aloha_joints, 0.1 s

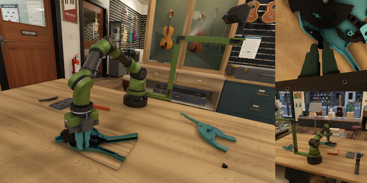R joints 20 56 40 71 -58 77 -64, 535 20 44, 1 0 -100, -91 42 -1, 11. Camera 854 318 388, -89 -32 -31, -37 93 9
[0.346, 0.979, 0.700, 1.240, -1.014, 1.344, -1.120, 0.12]

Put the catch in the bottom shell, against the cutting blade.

[0.344, 0.984, 0.696, 1.242, -1.012, 1.334, -1.098, 0.09]
